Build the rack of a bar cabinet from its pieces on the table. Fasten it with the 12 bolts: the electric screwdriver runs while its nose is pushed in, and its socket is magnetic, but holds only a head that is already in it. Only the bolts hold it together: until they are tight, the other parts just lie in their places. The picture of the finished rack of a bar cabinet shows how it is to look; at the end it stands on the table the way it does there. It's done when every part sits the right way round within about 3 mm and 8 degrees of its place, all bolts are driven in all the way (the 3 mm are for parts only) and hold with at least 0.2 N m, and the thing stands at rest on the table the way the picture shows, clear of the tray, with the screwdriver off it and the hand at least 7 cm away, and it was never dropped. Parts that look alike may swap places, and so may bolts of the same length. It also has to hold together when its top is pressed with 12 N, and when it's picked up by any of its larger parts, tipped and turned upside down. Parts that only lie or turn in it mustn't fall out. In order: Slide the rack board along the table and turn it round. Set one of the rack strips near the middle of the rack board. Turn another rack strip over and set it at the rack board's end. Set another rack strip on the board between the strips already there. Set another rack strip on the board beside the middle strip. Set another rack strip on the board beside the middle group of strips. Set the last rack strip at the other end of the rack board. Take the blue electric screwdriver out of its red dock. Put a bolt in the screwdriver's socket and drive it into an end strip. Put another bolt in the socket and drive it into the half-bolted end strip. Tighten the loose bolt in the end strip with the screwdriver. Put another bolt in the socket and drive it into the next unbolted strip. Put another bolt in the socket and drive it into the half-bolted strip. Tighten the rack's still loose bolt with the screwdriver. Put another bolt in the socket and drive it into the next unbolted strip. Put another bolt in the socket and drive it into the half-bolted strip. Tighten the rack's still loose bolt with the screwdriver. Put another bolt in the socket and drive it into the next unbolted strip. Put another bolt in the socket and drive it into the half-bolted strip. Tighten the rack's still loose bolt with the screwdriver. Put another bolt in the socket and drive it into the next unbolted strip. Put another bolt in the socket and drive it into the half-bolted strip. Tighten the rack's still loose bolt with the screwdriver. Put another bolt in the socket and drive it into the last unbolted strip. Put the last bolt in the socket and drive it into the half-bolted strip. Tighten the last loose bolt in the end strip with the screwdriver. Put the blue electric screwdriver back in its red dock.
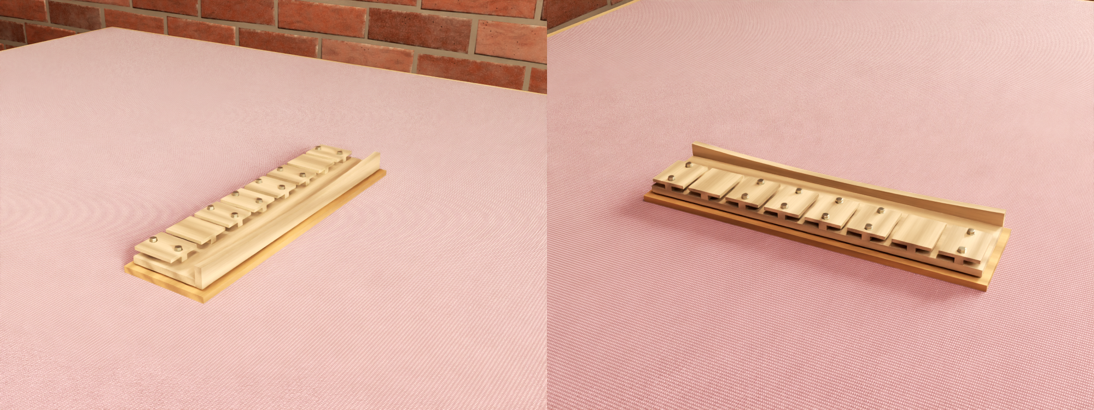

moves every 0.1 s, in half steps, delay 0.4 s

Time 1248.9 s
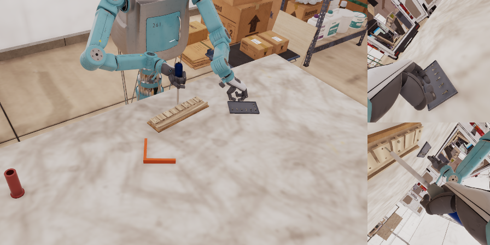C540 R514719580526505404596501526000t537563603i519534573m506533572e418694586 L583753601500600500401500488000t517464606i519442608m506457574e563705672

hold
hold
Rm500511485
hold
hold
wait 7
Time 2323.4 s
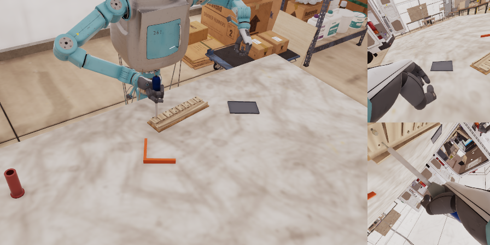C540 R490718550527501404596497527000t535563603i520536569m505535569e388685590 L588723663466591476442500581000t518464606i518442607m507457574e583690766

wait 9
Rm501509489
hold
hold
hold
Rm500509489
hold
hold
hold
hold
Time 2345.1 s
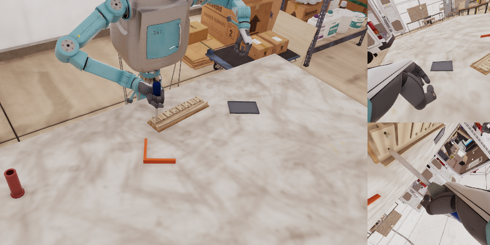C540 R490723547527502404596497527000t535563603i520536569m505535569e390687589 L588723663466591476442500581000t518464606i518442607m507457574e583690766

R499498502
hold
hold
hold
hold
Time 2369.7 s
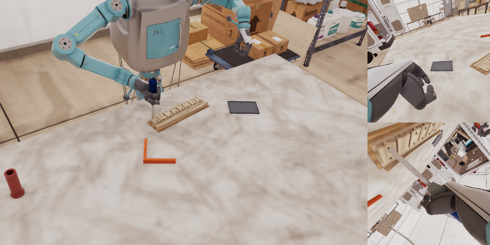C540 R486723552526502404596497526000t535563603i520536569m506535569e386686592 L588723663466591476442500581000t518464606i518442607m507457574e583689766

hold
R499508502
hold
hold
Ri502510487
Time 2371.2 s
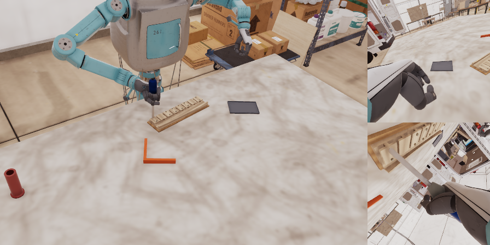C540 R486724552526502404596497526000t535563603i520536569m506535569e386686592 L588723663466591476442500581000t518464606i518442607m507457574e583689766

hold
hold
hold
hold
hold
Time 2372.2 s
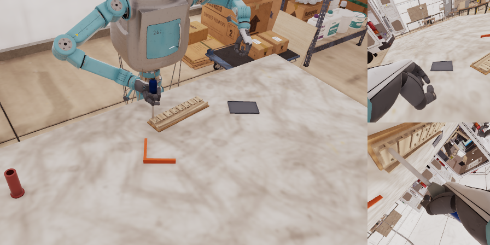C540 R486724552527502404596497527000t535563603i520537570m506535569e386686592 L588723663466591476442500581000t518464606i518442607m507457574e583689766

hold
hold
hold
Rm500509488
hold
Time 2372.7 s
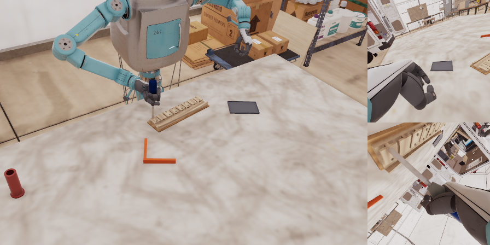C540 R486724552526502404596497526000t535563603i520537570m506535569e386686592 L588723663466591476442500581000t518464606i518442607m507457574e583689766

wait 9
R501504503
R501502503
R503500502499500502500
R509500505497498505500
R513498505497498510500i501510486
R519500506496500516500
R524500506494500519500
R530502508494500524500e529504482
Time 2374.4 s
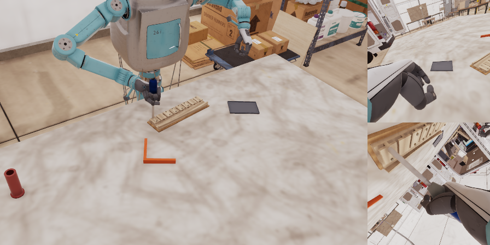C540 R486723552526502404596498526000t535563603i520536569m505535569e386686592 L588723663466591476442500581000t518464606i518442607m507457574e583689766

R532504509494500527500
R534504509493500528500
R533506511493500528500
R531508510492500527500i502510486
R529508509493500526500
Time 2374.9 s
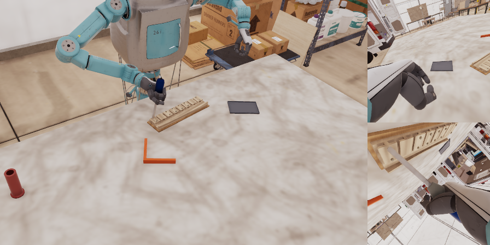C540 R493724554527502404595516527000t535563603i520536569m505535569e390687589 L588723663466591476442500581000t518464606i518442607m507457574e583689766

R526506507495500522500
R519504506497500517500
R510498503500500509500
R502492501502500501500
R490488497504500493500
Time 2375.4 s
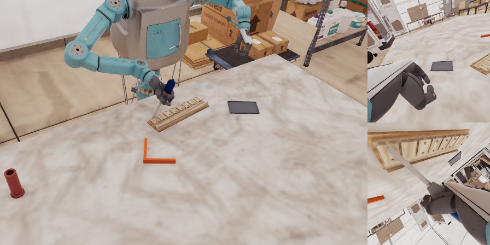C540 R501726557526501404588541524000t535563603i520536569m505535569e400689584 L588723663466591476442500581000t518464606i518442607m507457574e583689766

R482484495506500485500
R474482493508500477500
R468482491509500471500
R465484490509502468500
R463486489509502468500
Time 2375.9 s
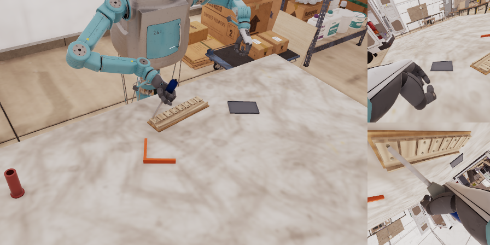C540 R501725557526501404587543524000t535563603i520536569m506535569e403689583 L588723663466591476442500581000t518464606i518442607m507457574e583689766

R463490489509500468500
R465494490509500471500
R470498492508500477500
R476498494506500481500
R483498497505500487500
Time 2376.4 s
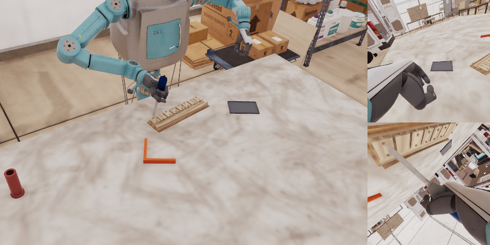C540 R493721554526502403595516526000t535563603i520536569m506535569e392687588 L588723663466591476442500581000t518464606i518442607m507457574e583690766

R489498499502500492500
Ri501510486
hold
hold
hold
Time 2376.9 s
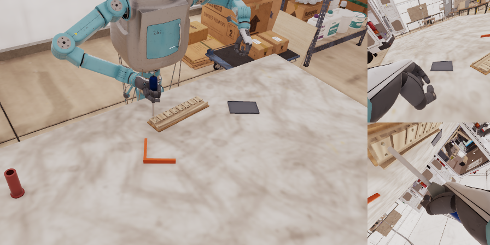C540 R486720552526502404596497526000t535563603i520536569m506535569e385685592 L588723663466591476442500581000t518464606i518442607m507457574e583690766

hold
hold
hold
hold
hold
hold
hold
hold
Ri502510486
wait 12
Ri501510486
hold
hold
hold
hold
hold
hold
hold
hold
Rm499508487
hold
hold
Ri502510486m500509488
hold
hold
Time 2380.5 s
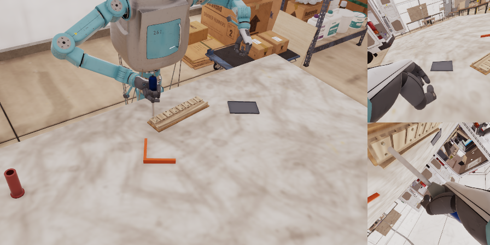C540 R486720552526501404596496526000t535563603i520536569m505535569e385685592 L588723663466591476442500581000t518464606i518442607m507457574e583689766

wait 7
Rm501509489
hold
hold
hold
hold
hold
Rm500509489
hold
hold
hold
Rm499509489
Ri501510486
hold
hold
hold
hold
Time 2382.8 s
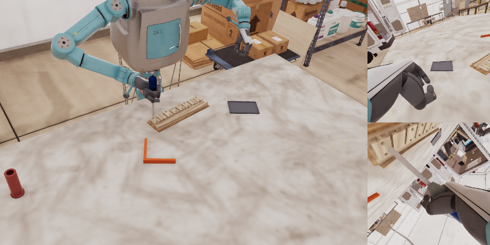C540 R486720552526501404596496526000t535563603i520536569m506535569e385685592 L588723663466591476442500581000t518464606i518442607m507457574e583689766

hold
Rm500509489
hold
hold
hold
Rm501509489
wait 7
Rm500509488
hold
hold
Ri502510487
hold
hold
hold
Rm499509488
hold
hold
hold
hold
hold
hold
Rm500509488
hold
hold
hold
hold
hold
Rm501509488
hold
hold
hold
hold
hold
Rm500509488
Ri501510486
hold
hold
Rm499509488
hold
hold
hold
R500498500
R500492500
R497482501502504501500
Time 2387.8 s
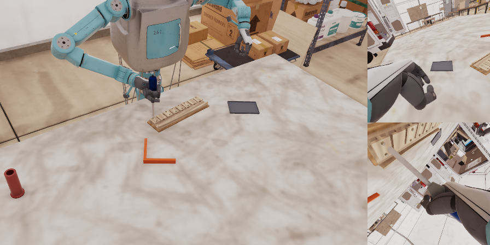C540 R486720552526501404596496526000t535563603i520536569m505535569e385685592 L588723663466591476442500581000t518464606i518442607m507457574e583689766

R497466501500508500500m500509489
R497450501500510500500e498480495
R496438503502512501500
R493428501502514501500
R495430502500514500500m501509488
R495438502498512499500
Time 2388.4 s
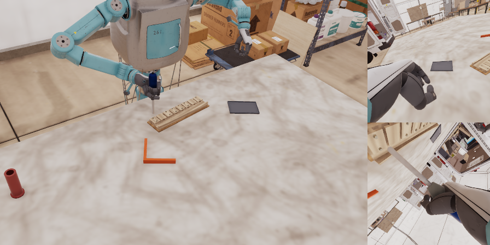C540 R486715552523501403597497523000t535563603i520536569m505535569e385684592 L588723663466591476442500581000t518464606i518442607m507457574e583689766

R497456501501510498500
R496470500
R498484499500504500500
hold
R502498501
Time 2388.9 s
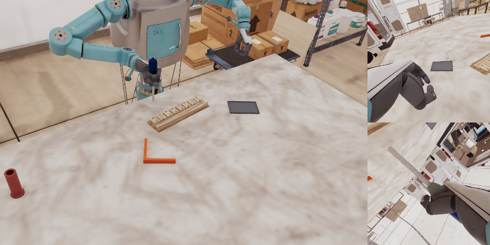C540 R484698553512500401599497512000t535563603i520536569m506535569e384679591 L588723663466591476442500581000t518464606i518442607m507457574e583690766

hold
hold
Rm500509488
Ri502510487
hold
hold
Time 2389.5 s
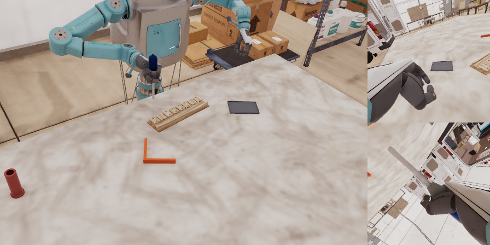C540 R483695553509500400600496509000t535563603i520536569m506535569e385678591 L588723663466591476442500581000t518464606i518442607m507457574e583690766

hold
Rm499509488
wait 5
B500497500
Rm500509488 B500491500
B500484500
B499476500
B499468500
B499460500
Ri501510487 B499454500
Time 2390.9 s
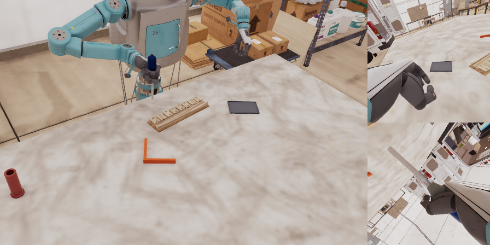C540 R482695551509500400600497509000t535563603i520536569m505535569e383678590 L587723661466591476442500581000t518464606i518442607m507457574e582690765

Rm501509488 B499449500
B499444500
B499439500
B499435501
B499433501
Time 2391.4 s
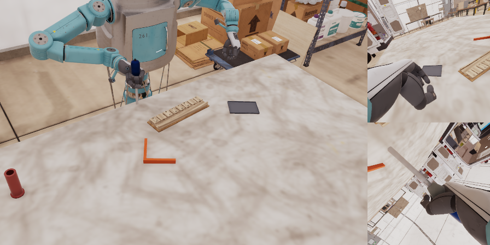C540 R464695540509500400600496509000t535563603i520536569m505535569e368679580 L569723650466591476442500581000t518464606i518442607m507457574e566690755

B499431500
B499430500
Rm500509488 B499430500
B499431500
B499432500
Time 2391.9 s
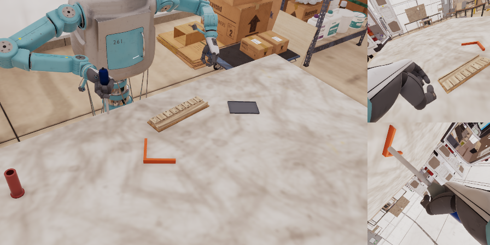C540 R435695520509500400599496509000t535563603i520536569m506535569e340678560 L540723631466591476442500581000t518464606i518442607m507457574e538690736

B499434500
B498438500
Rm499509488 B499442500
B499447500
B499453500
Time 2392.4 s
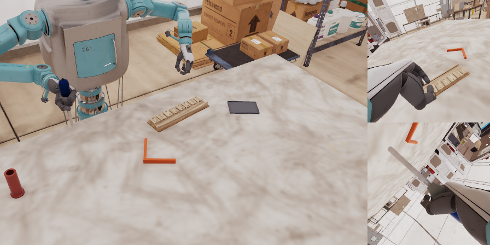C540 R404695499509500400599496509000t535563603i520536569m506535569e308678539 L509723609466591476442500581000t518464606i518442607m507457574e506690715

B499459500
B500466501
Ri502510486 B500473501
B500480500
Rm501509489 B499488500
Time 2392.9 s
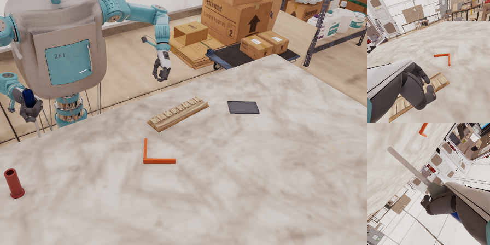C540 R379695482509500400599496509000t535563603i520536569m505535569e282678522 L484723593467591476442500581000t518464606i518442607m507457574e480690697

hold
hold
hold
hold
hold
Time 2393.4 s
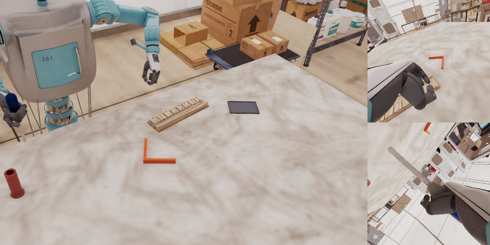C540 R370695476510500400599496510000t535563603i520536569m506535569e271678514 L474723586467591476441500581000t518464606i518442607m507457574e469690690

hold
hold
hold
Rm499509488
hold
hold
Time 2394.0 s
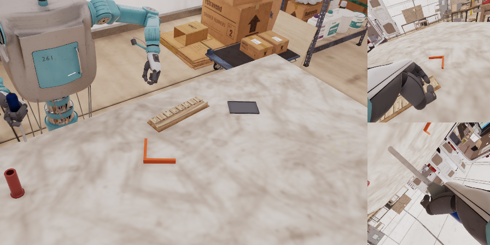C540 R370695476510500400599496510000t535563603i520536569m506535569e271678514 L475723587466591476441500581000t518464606i518442607m507457574e469690690

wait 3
Rm500509488
R497498494502502501500i501510487
R491498483502504501500
R483498468501508498500
R477498455501512498500
R472498443502514501500
R467498436502516501500
R466502438503514499500m501509488
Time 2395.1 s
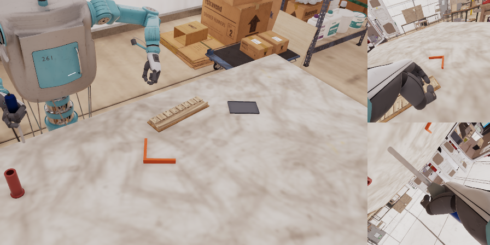C540 R369695474507500400600497507000t535563603i520536569m505535569e271678514 L475723587466591476441500581000t518464606i518442607m507457574e469690690

R469506444503512499500
R475506454
R481506464502504501500
R486504476
R491504488
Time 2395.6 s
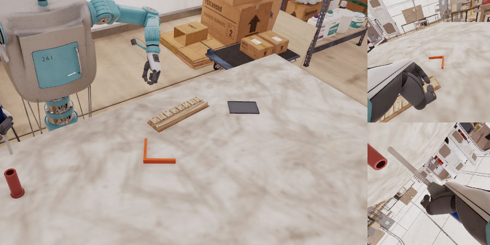C540 R360696458495501400600496495000t535563603i520536569m506535569e269676515 L475723587466591476441500581000t518464606i518442607m507457574e469690690

R496502495m500509488
hold
hold
hold
hold
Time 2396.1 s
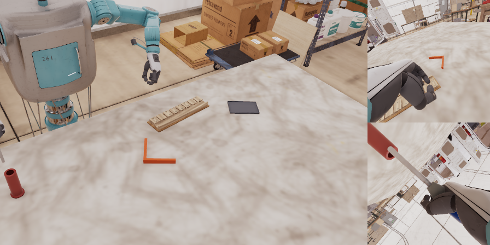C540 R356697451492501400600497492000t535563603i520537569m506535569e268675516 L475723587466591476441500581000t518464606i518442607m507457574e469690690

hold
hold
hold
hold
Rm499509488
hold
Ri502510486
hold
hold
Rm500509488
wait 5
Rm501509488
R503498495
R508498490
R517500482
R524502477
R525506475
R523514476m500509488
